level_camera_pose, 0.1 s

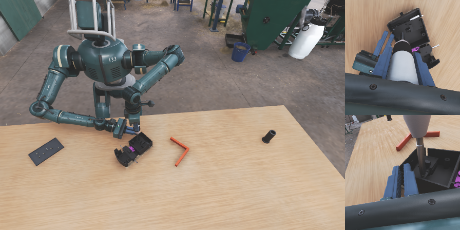R -157 796 548, 97 20 -9, -9 0 -100, 7. L -142 682 511, 0 100 0, 15 0 -99, 37. Base. Camera 863, 5 75 65, 100 -6 0
R461699387597520491491500400007 L464671378500600500515500401037 B500500500

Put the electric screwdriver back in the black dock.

R460700387597521491491500400009 L465670378500600500516500401001
